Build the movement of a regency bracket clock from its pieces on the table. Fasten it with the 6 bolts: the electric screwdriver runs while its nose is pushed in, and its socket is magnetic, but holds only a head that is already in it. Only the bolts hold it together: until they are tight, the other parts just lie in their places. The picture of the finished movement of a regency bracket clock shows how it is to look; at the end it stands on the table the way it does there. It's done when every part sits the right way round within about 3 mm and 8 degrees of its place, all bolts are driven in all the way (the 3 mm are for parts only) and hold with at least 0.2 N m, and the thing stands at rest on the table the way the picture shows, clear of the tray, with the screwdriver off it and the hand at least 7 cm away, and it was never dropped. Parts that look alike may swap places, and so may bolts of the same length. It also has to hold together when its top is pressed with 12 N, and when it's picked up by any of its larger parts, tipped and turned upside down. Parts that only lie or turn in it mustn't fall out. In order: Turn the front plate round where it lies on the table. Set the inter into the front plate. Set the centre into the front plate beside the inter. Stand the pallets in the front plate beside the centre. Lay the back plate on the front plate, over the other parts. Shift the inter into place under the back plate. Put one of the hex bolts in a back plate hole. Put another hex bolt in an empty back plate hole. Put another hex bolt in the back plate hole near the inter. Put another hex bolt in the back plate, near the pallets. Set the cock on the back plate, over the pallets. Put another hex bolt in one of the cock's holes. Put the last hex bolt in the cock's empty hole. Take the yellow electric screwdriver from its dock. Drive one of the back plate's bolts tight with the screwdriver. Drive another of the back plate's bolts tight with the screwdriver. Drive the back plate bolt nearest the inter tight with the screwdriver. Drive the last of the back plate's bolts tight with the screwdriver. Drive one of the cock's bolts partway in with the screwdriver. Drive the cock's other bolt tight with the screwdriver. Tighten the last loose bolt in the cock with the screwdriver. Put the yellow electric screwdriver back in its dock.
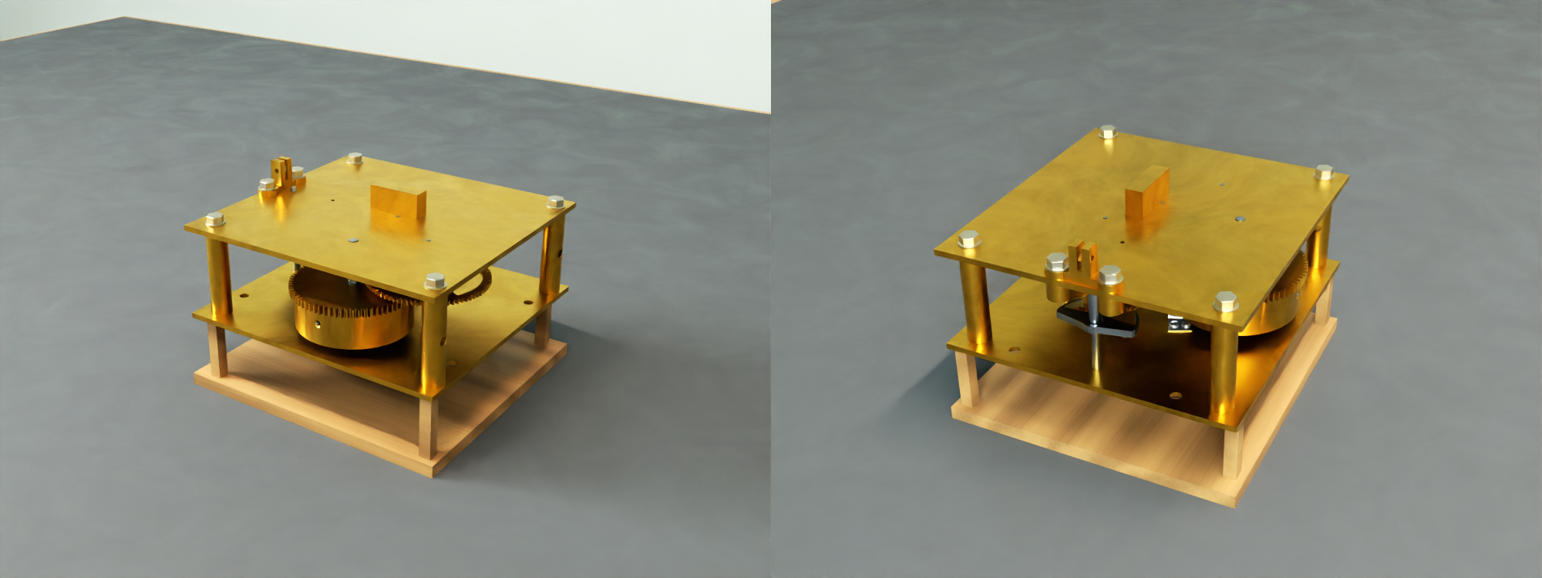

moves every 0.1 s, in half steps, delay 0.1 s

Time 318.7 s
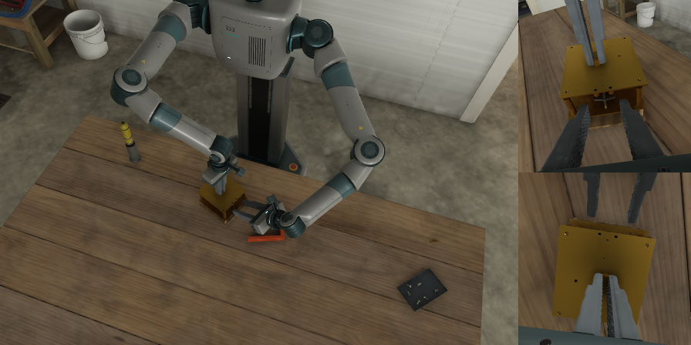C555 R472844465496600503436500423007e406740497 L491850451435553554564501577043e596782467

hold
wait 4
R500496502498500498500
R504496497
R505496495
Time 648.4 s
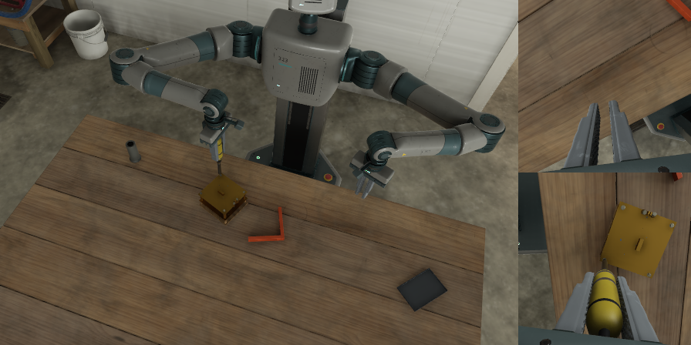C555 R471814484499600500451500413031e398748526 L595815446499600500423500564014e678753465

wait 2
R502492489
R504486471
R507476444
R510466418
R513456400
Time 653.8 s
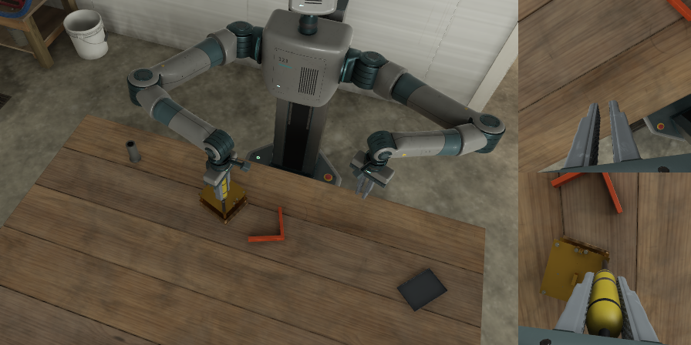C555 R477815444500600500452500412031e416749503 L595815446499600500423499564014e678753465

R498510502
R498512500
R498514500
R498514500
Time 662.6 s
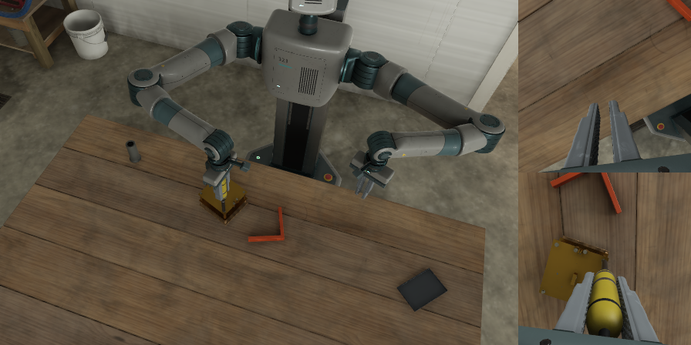C555 R477814444500600500452500412031e416748503 L595815446499600500423500564014e678753465

R520478527
R534462540
R543452551
R545448552
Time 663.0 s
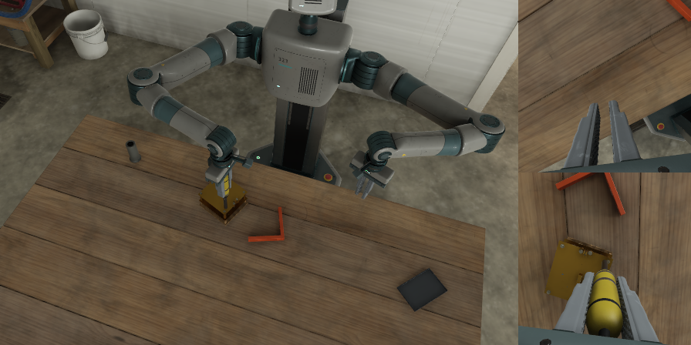C555 R479812447500600500452500412031e416747503 L595815446499600500423500564014e678753465

R542454549500500500500
R534462538
R526472530
hold
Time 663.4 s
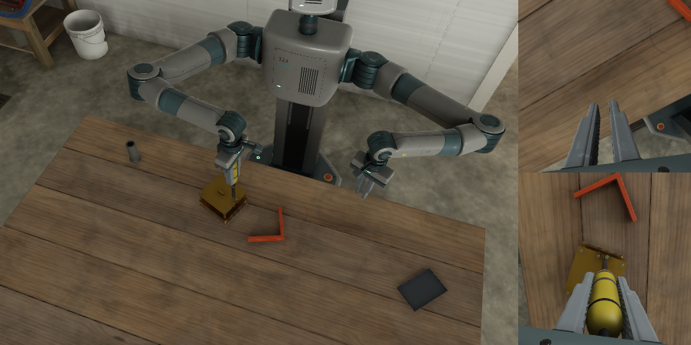C555 R486805454499600500452499412031e417742503 L595815446499600500423499564014e678753465

R506490511
hold
hold
hold
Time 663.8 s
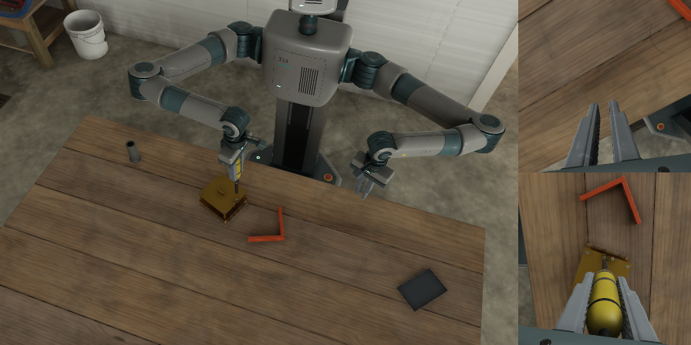C555 R488803456499600500452500412031e418741503 L595815446499600500423499564014e678753465

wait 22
R500500502
R500510502
R498526502
R496540503e497520496
R496548503
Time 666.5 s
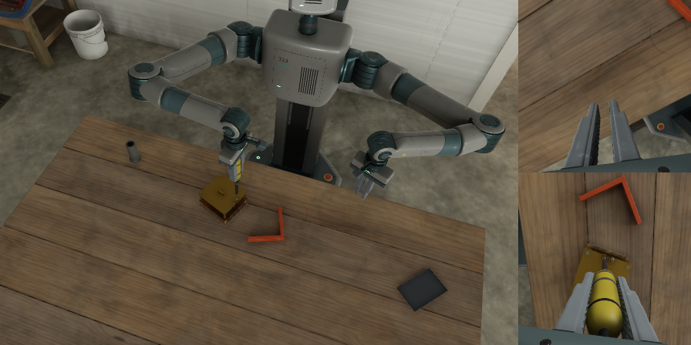C555 R488804456499600500452500412031e418742503 L595815446499600500423499564014e678753465

R498546502
R499538504
R501524504
R501512504
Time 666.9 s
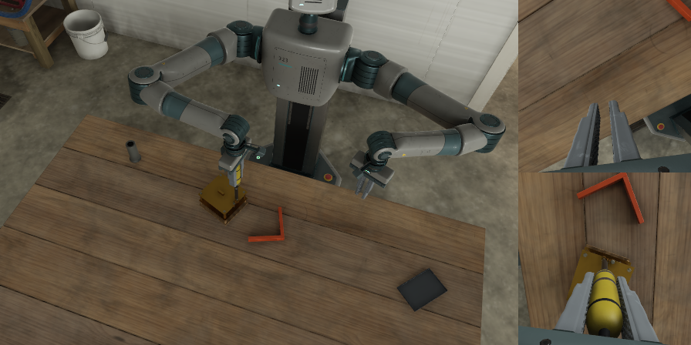C555 R488812456499600500452500413031e417746502 L595815446499600500423500564014e678753465

R500506502
hold
R500506502
hold
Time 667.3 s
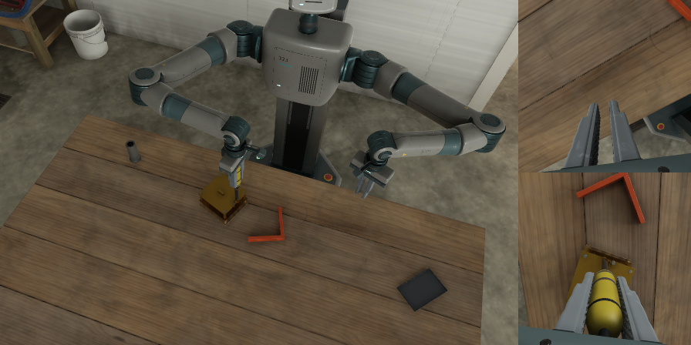C555 R488814456499600500452499413031e417747502 L595815446499600500423500564014e678753465

R502506502
hold
R500508502
R500508502
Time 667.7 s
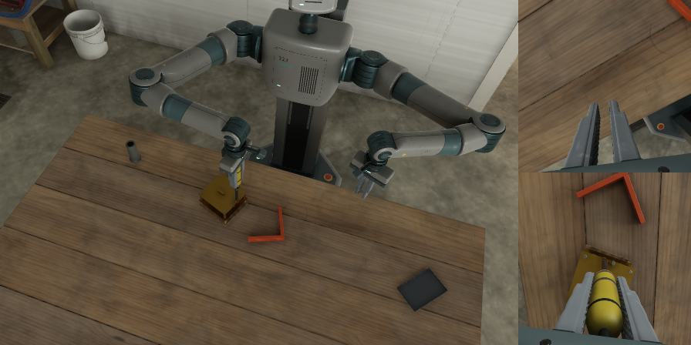C555 R488814456499600500452499413031e418747502 L595815446499600500423500564014e678753465

R498508502
hold
hold
hold
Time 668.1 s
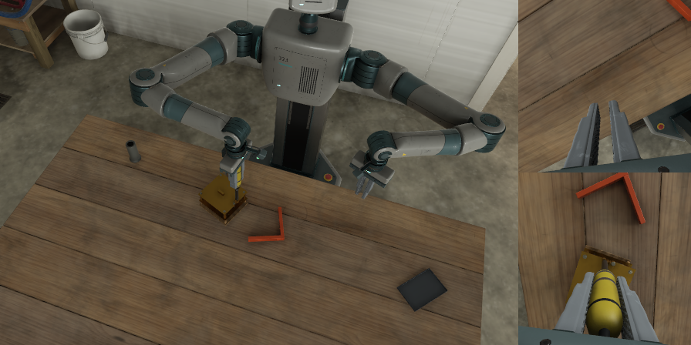C555 R488814456499600500452499413031e418747502 L595815446499600500423500564014e678753465

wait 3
R500502502
R501490504
R501476504
R501470504
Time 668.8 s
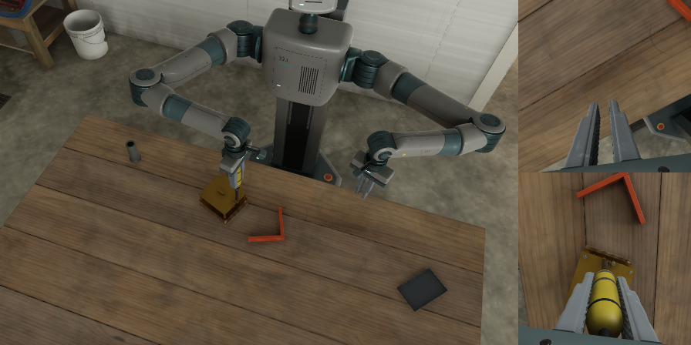C555 R488814456499600500452500413031e418747502 L595815446499600500423500564014e678753465

R501468504
R501472504
hold
R498492502
